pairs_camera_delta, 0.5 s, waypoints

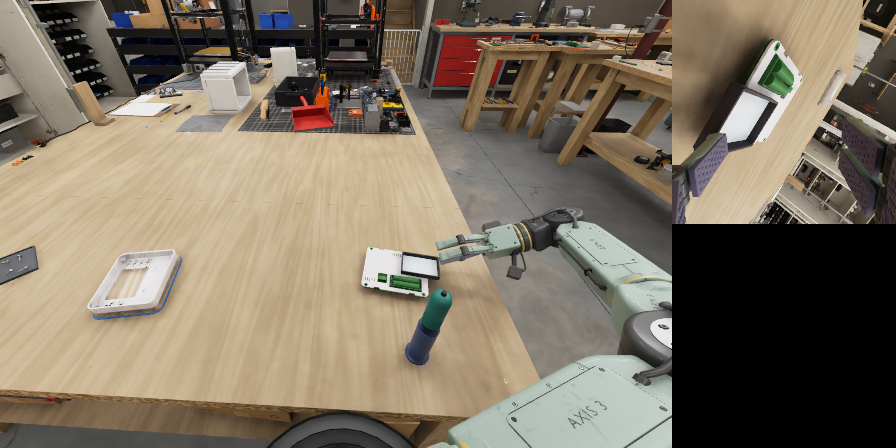R 256 75 642, -92 28 29, -37 -32 -87, 89. Base. Camera 568, 0 -75 -66

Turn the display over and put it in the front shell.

position x=-24 y=+2 z=-8 rotation rx=+28.6 ry=-9.9 rz=-31.8 grip=+17 | base forward=+0 left=+0 turn_left=+0.0
